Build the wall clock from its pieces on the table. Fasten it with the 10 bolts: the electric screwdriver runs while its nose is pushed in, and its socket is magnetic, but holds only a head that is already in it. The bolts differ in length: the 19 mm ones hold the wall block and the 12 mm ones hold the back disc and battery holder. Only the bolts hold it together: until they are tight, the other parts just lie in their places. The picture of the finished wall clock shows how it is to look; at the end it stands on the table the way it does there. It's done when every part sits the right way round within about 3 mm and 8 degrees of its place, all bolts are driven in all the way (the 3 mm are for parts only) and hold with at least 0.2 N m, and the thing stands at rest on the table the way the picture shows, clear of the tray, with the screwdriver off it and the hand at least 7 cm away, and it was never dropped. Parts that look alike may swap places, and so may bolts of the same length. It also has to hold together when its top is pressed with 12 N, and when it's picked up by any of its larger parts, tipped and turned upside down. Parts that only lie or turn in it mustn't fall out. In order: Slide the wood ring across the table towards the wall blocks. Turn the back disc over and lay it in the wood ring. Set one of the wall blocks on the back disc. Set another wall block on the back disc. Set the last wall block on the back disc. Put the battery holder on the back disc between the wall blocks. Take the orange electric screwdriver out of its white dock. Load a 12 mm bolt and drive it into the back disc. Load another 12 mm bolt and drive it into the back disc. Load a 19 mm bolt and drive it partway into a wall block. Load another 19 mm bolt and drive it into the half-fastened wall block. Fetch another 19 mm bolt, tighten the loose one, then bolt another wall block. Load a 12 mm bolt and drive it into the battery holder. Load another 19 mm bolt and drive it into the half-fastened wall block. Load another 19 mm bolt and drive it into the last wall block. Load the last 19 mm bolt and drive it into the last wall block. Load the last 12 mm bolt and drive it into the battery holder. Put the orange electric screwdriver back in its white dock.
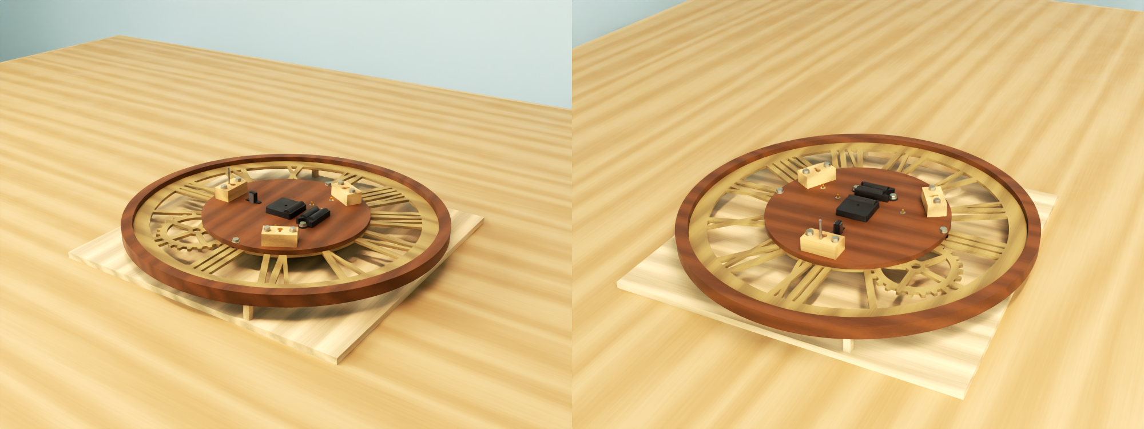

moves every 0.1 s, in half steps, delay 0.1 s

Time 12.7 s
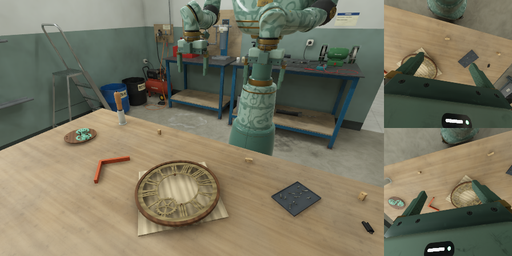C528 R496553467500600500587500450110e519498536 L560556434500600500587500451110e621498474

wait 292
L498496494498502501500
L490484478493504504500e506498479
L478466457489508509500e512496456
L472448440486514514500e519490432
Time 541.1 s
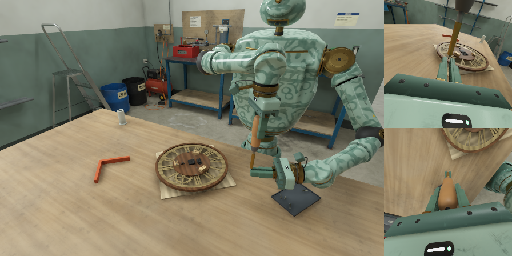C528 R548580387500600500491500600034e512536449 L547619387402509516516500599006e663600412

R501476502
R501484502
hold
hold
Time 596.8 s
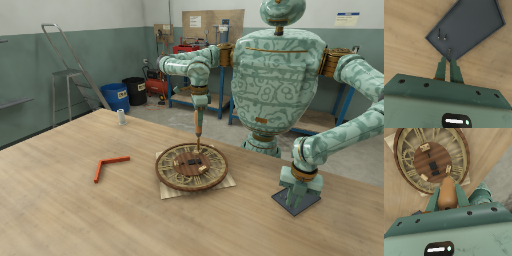C528 R503597436500600501485499599034e465548497 L578636366499600500591501458012e643554384

R501504502
R499502503502500499500
hold
hold
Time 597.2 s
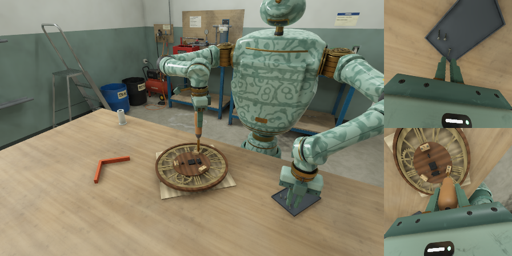C528 R503598436500600500485500599034e465549498 L578636366499600500591501458012e643554384

R501502502
hold
R501506502
hold
hold
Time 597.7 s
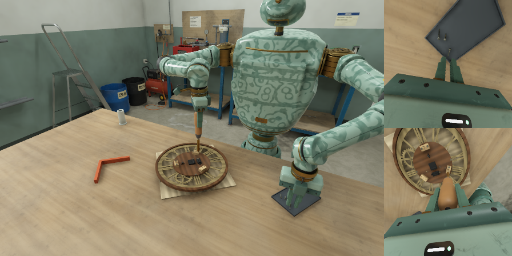C528 R503599436500600500485500599034e465549498 L578636366499600500591501458012e643554384

R501506502
hold
hold
hold
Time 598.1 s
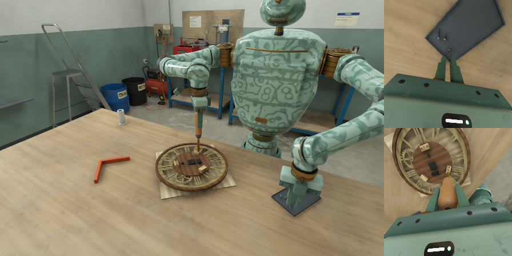C528 R503599436500600500485500599034e465550498 L578636366499600500591501458012e643554384

R501506502
hold
hold
R499506503
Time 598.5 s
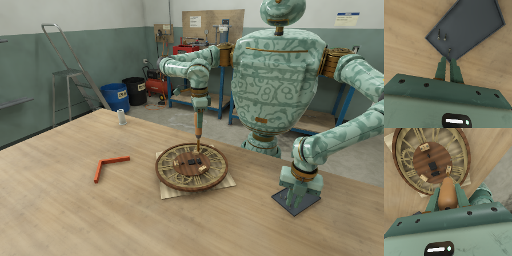C528 R503599436500600501485499599034e465550497 L578636366499600500591501458012e643554384

hold
hold
R501506502
hold
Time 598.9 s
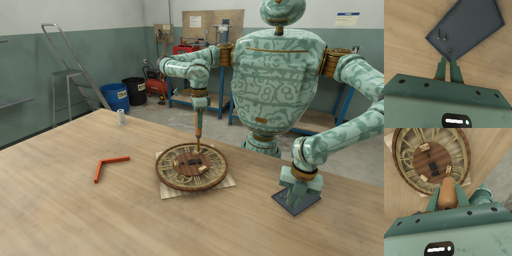C528 R503599436500600500485500599034e465550498 L578636366499600500591501458012e643554384

hold
R501506502
hold
hold
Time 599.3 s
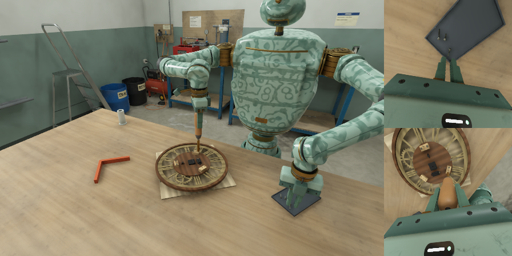C528 R503600436500600501485499599034e465550497 L578636366499600500591501458012e643554384

R499506503
hold
R501506502
R501506502
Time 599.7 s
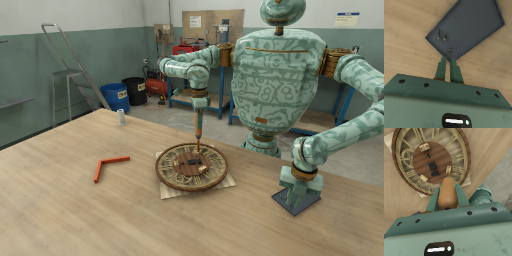C528 R503600436500600500485500599034e465550498 L578636366499600500591501458012e643554384

hold
hold
R501508502
hold
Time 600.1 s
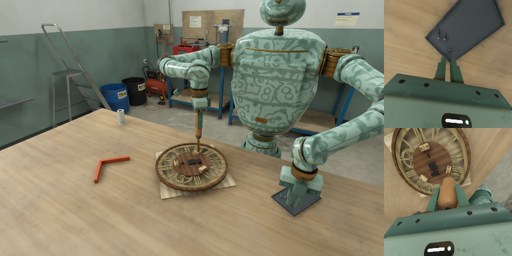C528 R503600436500600500485500599034e465550498 L578636366499600500591501458012e643554384

hold
hold
hold
hold
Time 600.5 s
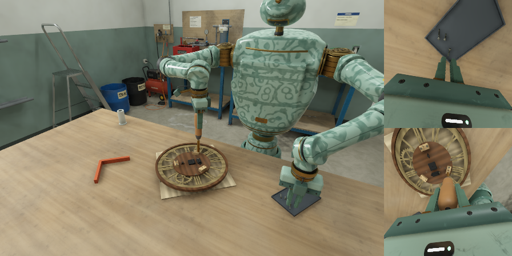C528 R503600436500600501485499599034e465550497 L578636366499600500591501458012e643554384

R499506503
hold
R501508502
hold
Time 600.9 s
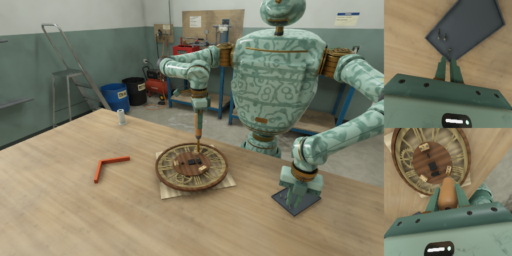C528 R503600436500600500485500599034e465550498 L578636366499600500591501458012e643554384

R501506502
hold
hold
R499508503 L501504504
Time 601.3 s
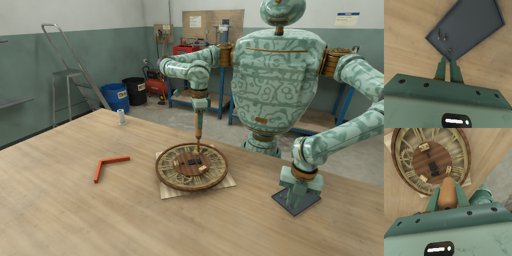C528 R503600436500600501485499599034e465550498 L578636366499600500591501458012e643554384

L504508509
L507512514
R501506502 L508516516
L507516514
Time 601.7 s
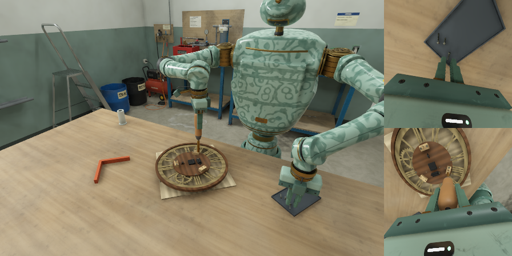C528 R503601436500600500485500599034e465551498 L579638368499600500591501458012e644555385

L505514511
R501508502 L503512505
L501512502
L500510500
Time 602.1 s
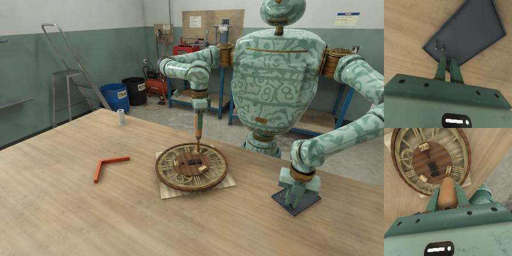C528 R503601436500600501485499599034e465551497 L580642370499600500591501458012e645557385

L500506500
hold
hold
R499508503 L500500500499500498488
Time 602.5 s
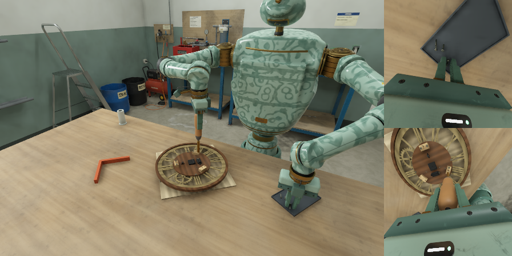C528 R503601436500600501484499599034e465551497 L580642370499600500591501458012e644557385

hold
hold
hold
hold
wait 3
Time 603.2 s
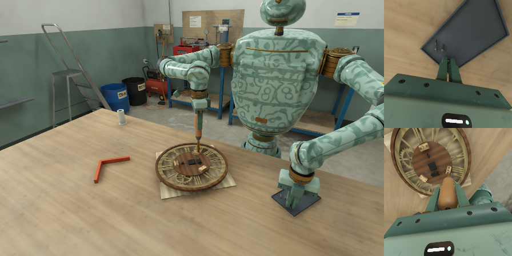C528 R503601436500600500485500599034e465551498 L580642370500600500591500458006e644557385

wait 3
L501498502
L504496502
L505496504
L507496507
L507498507
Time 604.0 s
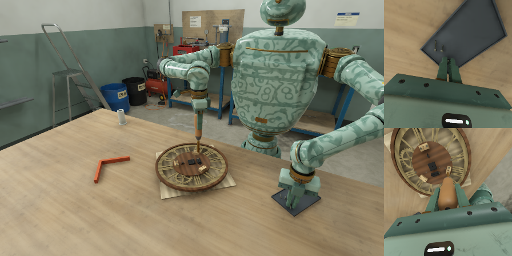C528 R503601436500600500485500599034e465551498 L580642371500600500591500458006e645557385

L503502505500500500514
L499504503500500500506
hold
hold
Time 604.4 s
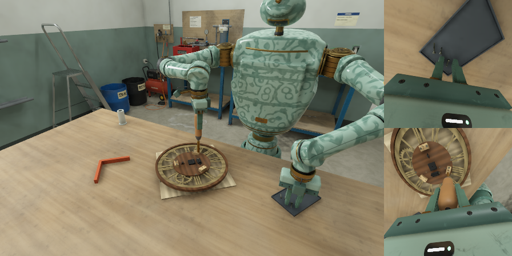C528 R503601436500600500485500599034e465551498 L581642372500600500591500458012e646557385

L500498500
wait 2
L501498497
L499496496
L497496492
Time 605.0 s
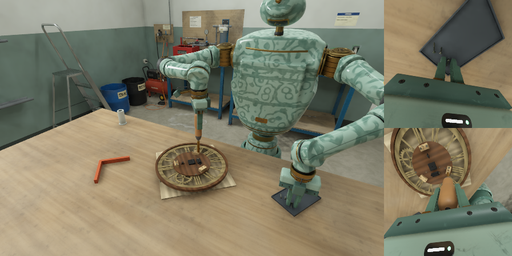C528 R503601436500600500485500599034e465551498 L581642371500600500591500458012e646557385

L495498489
L494502492
L498504497
hold
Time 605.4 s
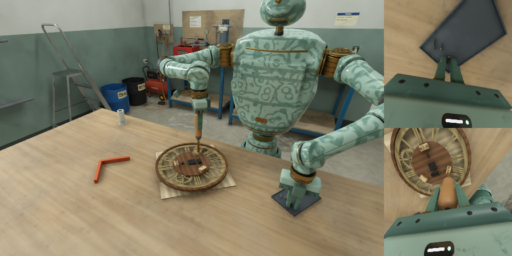C528 R503601436500600500485500599034e465551498 L580642370500600500591500458012e644557385

hold
L500500500500502500488
hold
hold
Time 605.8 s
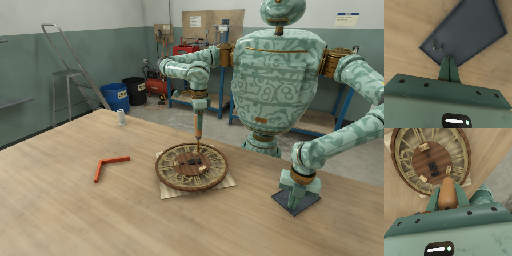C528 R503601436500600500485500599034e465551498 L580642369500600500590500457001e644557385

hold
hold
hold
hold
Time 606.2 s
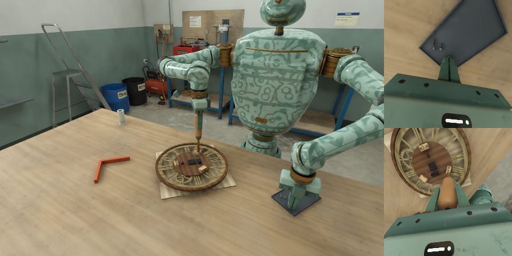C528 R503601436500600500485500599034e465551498 L580642369500600500590500457002e644557385

hold
hold
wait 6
R499506503502496499500 L500496500
R498502501502490499500 L500490500
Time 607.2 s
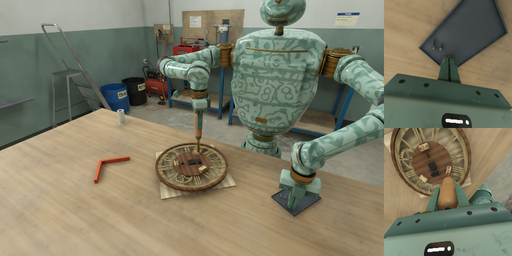C528 R503601436500600500485500599034e465551498 L580642369500600500591500457002e644557385

R500484500 L500484500
R503460501501496502500 L501478502
R504458502 L501482502
R504474502
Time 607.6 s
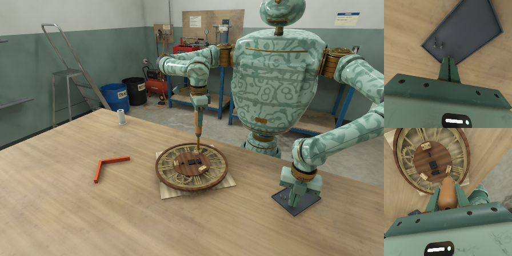C528 R503595436500600501480499598034e465547497 L580638369500600500591500457002e646555385

hold
hold
hold
hold
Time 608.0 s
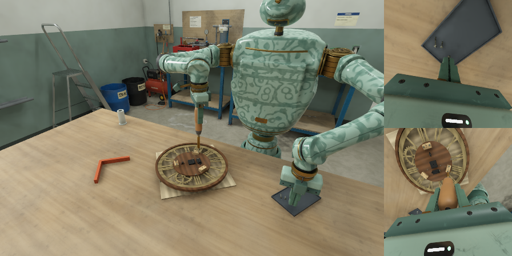C528 R503594436500600501480499598034e465546497 L580638370500600500591500457002e645555385

R500498500
hold
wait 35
R501492502 L501494502501498502500
R501486502 L499488503
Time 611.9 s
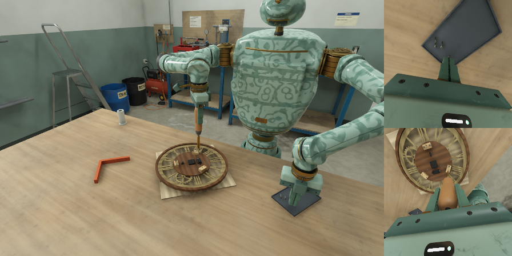C528 R503594436500600501480499598034e465547497 L580638370500600500591500458002e645555385

R503478498 L495482503500492507500
R507472493 L490478507503482515500
R516472484 L484478508508470523500
R527474472 L479480512510462529500
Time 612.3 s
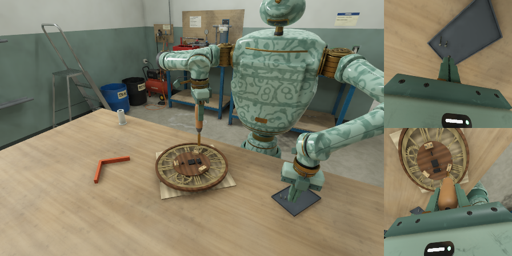C528 R504589434500600501480499598034e466543494 L578634371489599502595511470002e651555385

R534478465 L476486514512458533500
R538484460 L474488515516458535500
R540486459 L472490516521458534500
R542486458 L473488518523458535500
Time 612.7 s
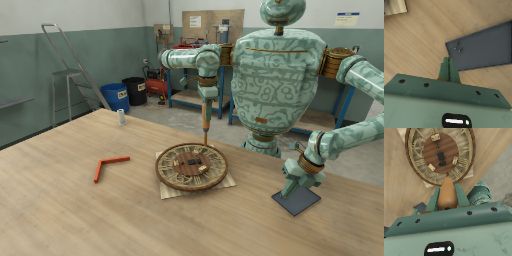C528 R511586426500600502480498598034e469540486 L573631373467594505594533499002e658559387

R542488458 L472486519525458534500
R540488459 L471486517529460533500
R538488460 L472486516532462534500
R537486458 L475484517534464533500
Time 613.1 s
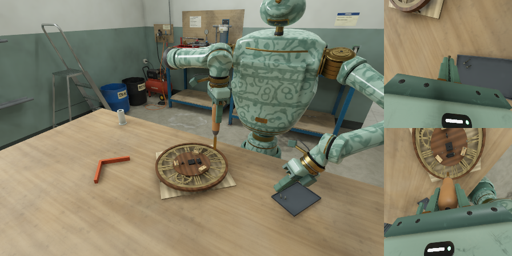C528 R520584417500600502480498598034e476538476 L567629376443582510579551535002e665566390

R539486457 L473484518536466532500
R540486459497500499500 L473484518538468532500
R541488461 L475484517540470531500
R543486459 L477484516542472530500
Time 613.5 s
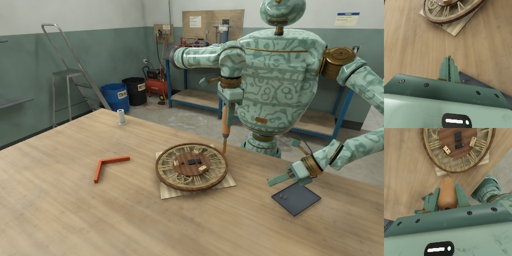C528 R528582408500600501480499598034e484536466 L562625380423563513553552567002e670573395

R543486457 L477484516544476530500
R540486456 L478484517545478532500
R539486457 L476482518547480531500
R540488459 L476482518548484528500
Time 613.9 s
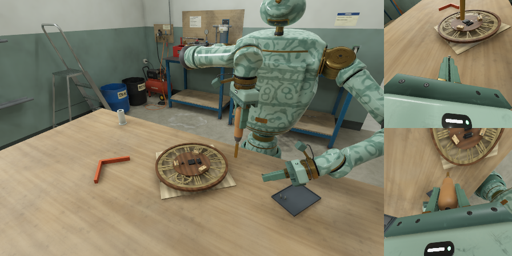C528 R538579397500600501480499598034e498534456 L556622383408536515527530592002e672586403

R539490462 L475482517545488528500
R538490463 L474486515541492526500
R530494470 L473492513532494519500
R522500478 L473494511521496513500
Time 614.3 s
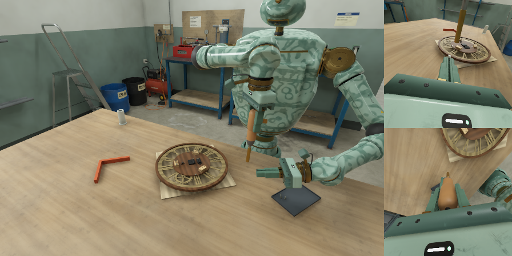C528 R546578390500600501480499598034e507533451 L552620386403515516517507598002e668594409

R513504487 L479496509509498506500
R506506494 L486500507504500502500
L492500503
hold
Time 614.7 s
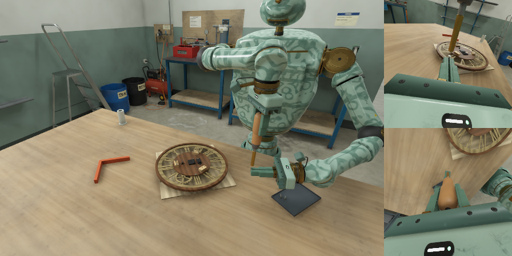C528 R548579387500600501480499598034e512534449 L548620387402510516516500599002e664599411

hold
hold
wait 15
R501500502
R501506502
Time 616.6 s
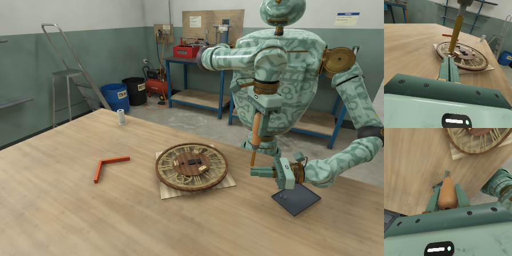C528 R548580387500600501480500598034e512534449 L547619387402510516516500599002e664599411

R501510502
R499512503 L501498502
R499510503
R501506502
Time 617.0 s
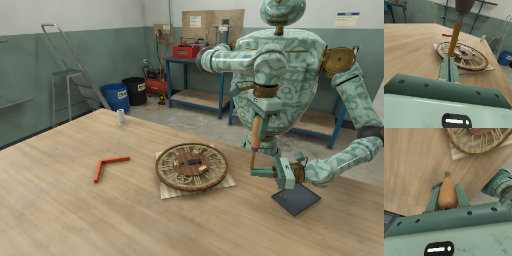C528 R548582387500600501480499598034e512536449 L548619387402510516516500599002e664599411

R500504500500518500500
R500502500500554500500
R500502500500582500500
R500502500500590500500
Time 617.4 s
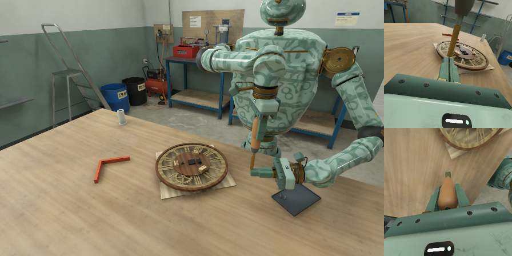C528 R548583387501600501516499599034e512534449 L548620387402511516516500599002e664598411

R501500502500592500500
R504500499501592502500
R504500499501592502500
R504502502500592500500
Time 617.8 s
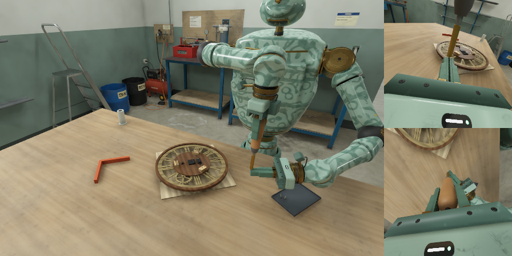C528 R548583387500600501575500566034e513529450 L548620387402511516516500599001e664598411

R498502504499592498500
R499500503500592500500
R499500506500592500500
R501502504500592500500
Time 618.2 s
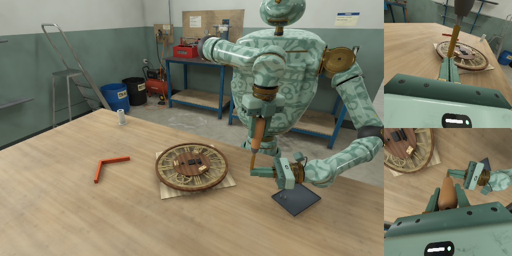C528 R547583387500600500599500511034e513525451 L547620387402511516516500599001e664598411

R499502503502558499500
R498502501502484499500
R499502503500428500500
R499502503500408500500e493522497
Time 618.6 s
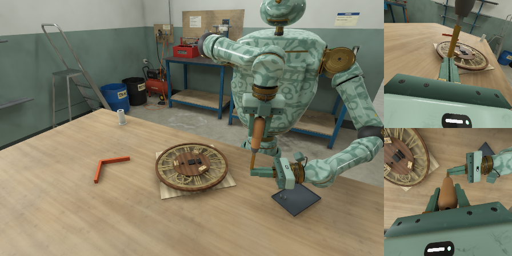C528 R547583387500600500600500502034e513524451 L548620387402511516516500599001e664598411

R499502503500406500500
R499502503500406500500
R501504502500404500500
R501500502500404500500
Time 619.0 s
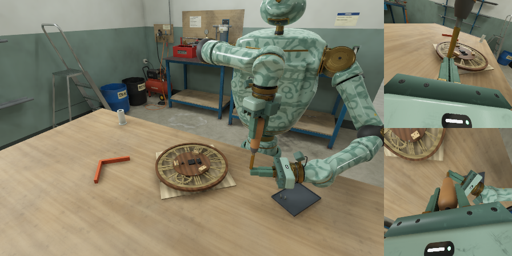C528 R547583387500600500575500566034e511529450 L548619387402510516516500599002e664598411

R501500502500406500500
R500500500502406499500
R501500502500406500500
R504498502500408500500
